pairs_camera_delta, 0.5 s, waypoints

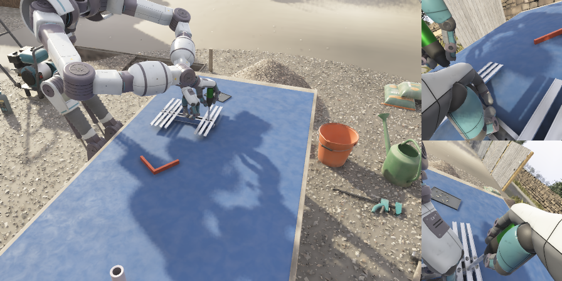R -11 -199 1649, 14 75 65, 78 -49 38, 21, tips 21 38 153, 34 79 155, 9 82 154. L -113 -119 1747, -8 91 42, -68 -35 64, 0, tips 24 -45 133, 27 -72 136, 9 -54 93. Base. Camera 968, 2 -81 -59

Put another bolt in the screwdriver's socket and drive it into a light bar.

R: position x=+0 y=-4 z=-4 rotation rx=-0.2 ry=-0.2 rz=+0.2 grip=-15 thumb thumb_x=+1 thumb_y=+22 thumb_z=-7 index index_x=-2 index_y=-13 index_z=-4 middle middle_x=-1 middle_y=-12 middle_z=-4 | L: position x=+0 y=+4 z=+2 rotation rx=+0.0 ry=+0.0 rz=+0.0 thumb thumb_x=+0 thumb_y=+2 thumb_z=+1 index index_x=+0 index_y=+0 index_z=+0 middle middle_x=+0 middle_y=+0 middle_z=-1 | base forward=+0 left=+0 turn_left=+0.0
